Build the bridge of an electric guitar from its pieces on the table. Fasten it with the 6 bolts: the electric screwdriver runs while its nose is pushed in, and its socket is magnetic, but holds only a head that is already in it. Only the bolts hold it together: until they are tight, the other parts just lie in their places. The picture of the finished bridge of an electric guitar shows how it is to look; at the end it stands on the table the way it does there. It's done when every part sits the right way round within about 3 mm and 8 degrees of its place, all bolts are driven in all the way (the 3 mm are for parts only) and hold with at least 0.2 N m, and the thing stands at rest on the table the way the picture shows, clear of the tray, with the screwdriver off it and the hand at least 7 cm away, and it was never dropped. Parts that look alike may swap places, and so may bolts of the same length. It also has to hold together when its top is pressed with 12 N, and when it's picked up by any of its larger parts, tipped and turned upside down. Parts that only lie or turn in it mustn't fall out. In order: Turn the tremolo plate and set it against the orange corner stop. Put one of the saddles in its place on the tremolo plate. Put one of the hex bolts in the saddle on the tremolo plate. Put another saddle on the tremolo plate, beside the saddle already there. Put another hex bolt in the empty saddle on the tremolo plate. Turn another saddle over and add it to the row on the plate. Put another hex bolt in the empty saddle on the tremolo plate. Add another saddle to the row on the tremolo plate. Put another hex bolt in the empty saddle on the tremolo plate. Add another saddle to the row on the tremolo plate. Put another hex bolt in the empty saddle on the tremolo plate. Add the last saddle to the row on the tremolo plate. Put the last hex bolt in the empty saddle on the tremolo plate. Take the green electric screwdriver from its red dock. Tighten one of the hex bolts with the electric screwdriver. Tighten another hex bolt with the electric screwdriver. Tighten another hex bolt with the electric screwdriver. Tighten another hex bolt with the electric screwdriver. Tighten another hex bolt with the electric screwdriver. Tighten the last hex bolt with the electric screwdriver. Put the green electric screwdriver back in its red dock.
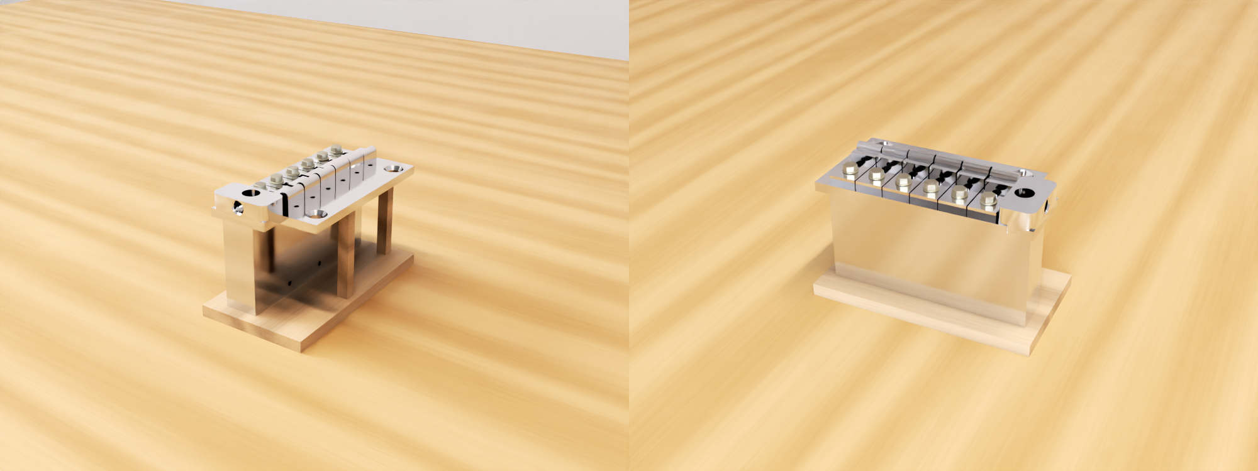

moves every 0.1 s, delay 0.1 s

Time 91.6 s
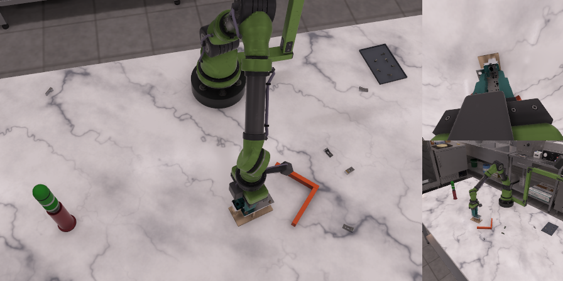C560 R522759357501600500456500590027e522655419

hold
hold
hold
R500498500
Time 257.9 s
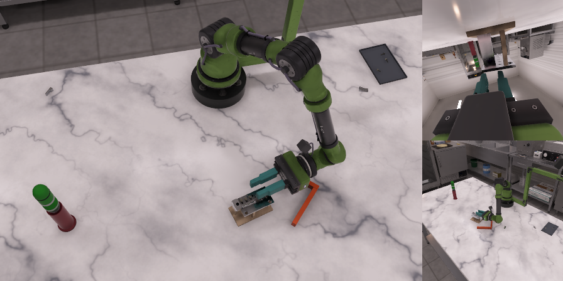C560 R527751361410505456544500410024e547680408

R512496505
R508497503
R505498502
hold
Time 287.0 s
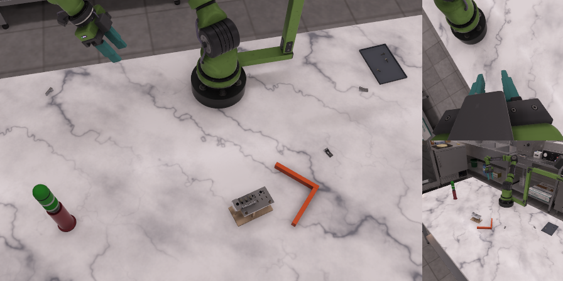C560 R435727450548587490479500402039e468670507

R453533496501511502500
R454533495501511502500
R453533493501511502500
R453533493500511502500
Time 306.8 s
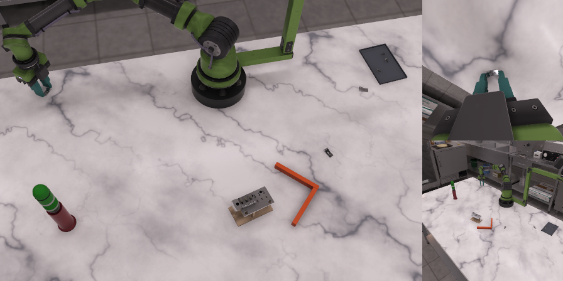C560 R369773455500600500457500410027e437699490

R500495500
R501490499
R502485499500501500500
R508482498500503500500
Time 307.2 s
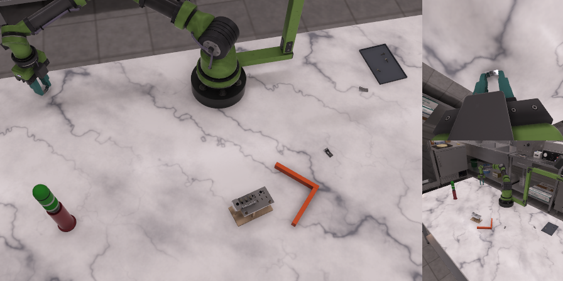C560 R369770455500600500457500410027e437698490

R516480497500505500500
R527480496500509500500
R537480494500513500500
R544480492500515499500
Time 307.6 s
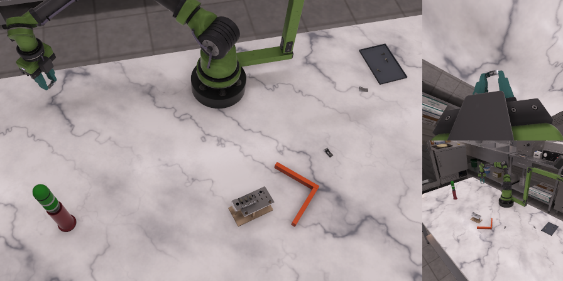C560 R378762454499600500448499415027e442690494

R549481491500516499500e526477518
R551482491500516499500
R551482491500517499500
R550482490500517499500
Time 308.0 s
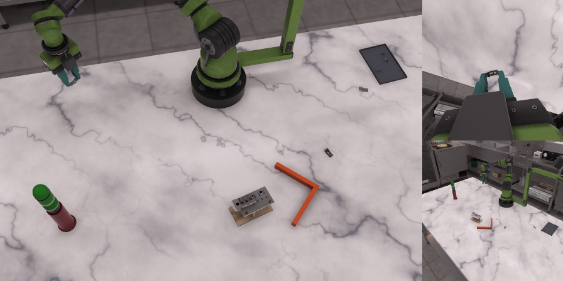C560 R399754450499600500429500430027e453680502

R550482489500517499500e528482509
R549482489500517499500
R549483490499517499500
R549484488499517499500
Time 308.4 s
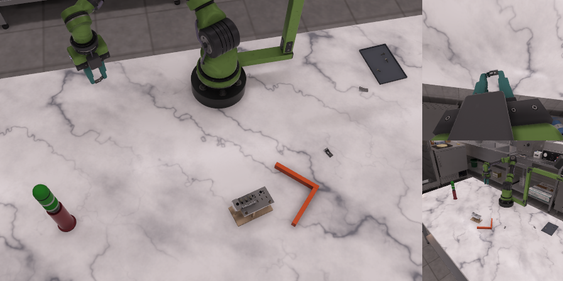C560 R421746446500600500413500450027e466671506

R549485486500518499500e524488503
R548486482500518499500
R546488477500518499500
R543490472500518499500
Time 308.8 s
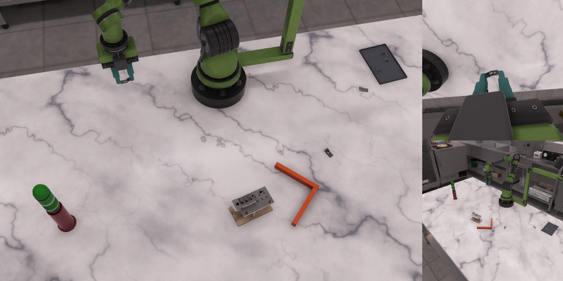C560 R442740440500600500403500474027e477665507

R540492467499518499500e497490486
R538494464499518499500
R536496463499518500500
R536497463499518500500e495484469
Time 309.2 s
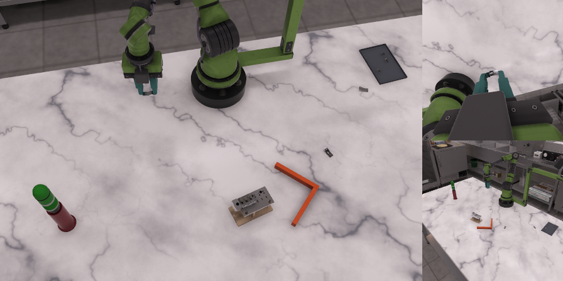C560 R459737426500600501400500501027e477659500

R538498463499517499500
R540500463499517499500
R541502463499517500500
R543504464499517500500
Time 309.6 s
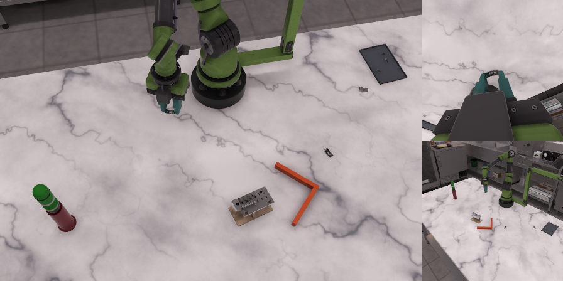C560 R476737411500600501404499527027e478651485

R544505464498517499500
R542507465498517499500
R540508465499517499500
R538510464499517499500
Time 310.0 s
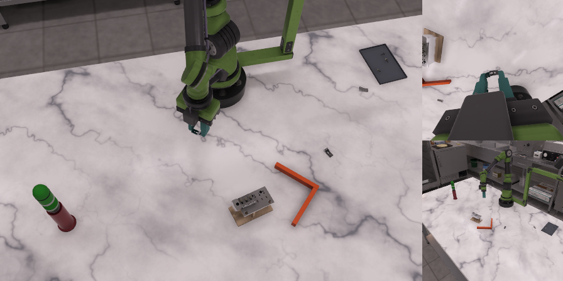C560 R494740397500600501414499551027e489644466

R538512462499517499500
R538514462498517500500
R539514462498517500500
R539514462499517499500e550518465
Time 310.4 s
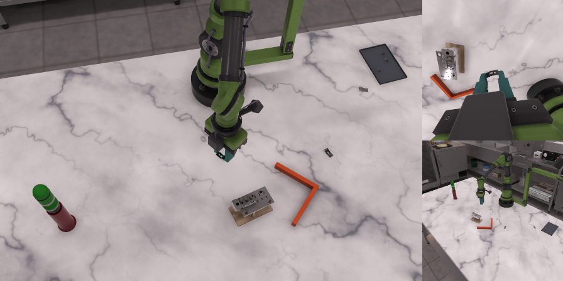C560 R510746382499600501430499571027e513643447

R539514462499516499500
R536512464499514499500
R531510468499513499500
R524508475498510500500
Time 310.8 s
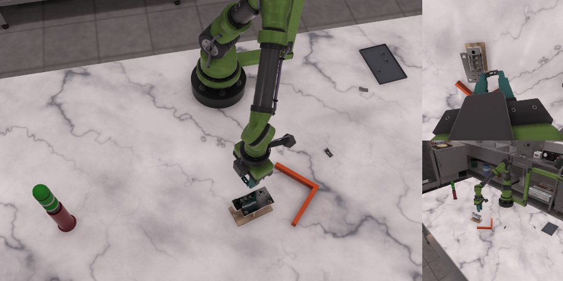C560 R526752367500600501448499585027e533652433

R516505483499507500500
R509502491
hold
R501500499499500500500
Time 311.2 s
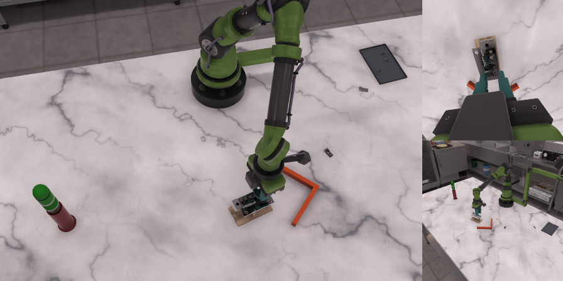C560 R532754362500600501456499590027e539657428

hold
hold
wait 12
R500501500
R499504500
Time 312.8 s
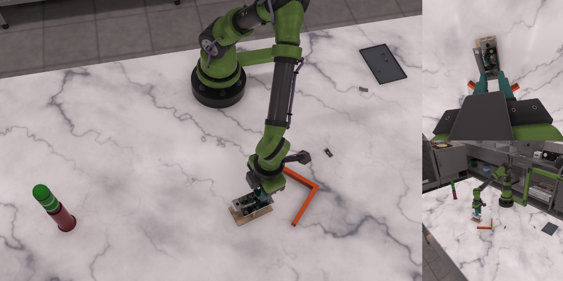C560 R532754361500600500456500590027e539657428

R499507500
R499509501
R499509501
R500507500
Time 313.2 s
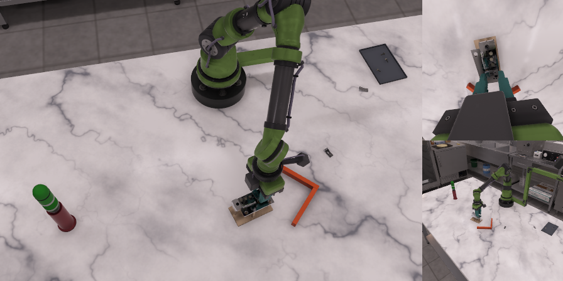C560 R531757362500600500456500590027e540658427

R499505499
R498503499
hold
R499501500
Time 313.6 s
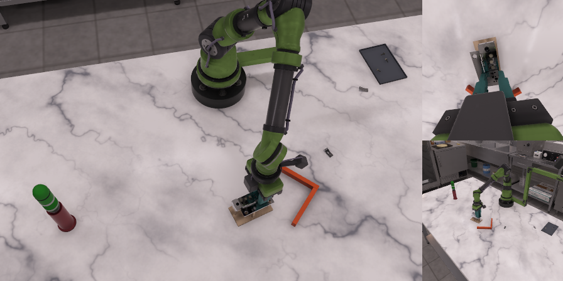C560 R531759361500600500456500590027e540659426

hold
hold
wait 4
R500500499500500500514
R500500499500500500506
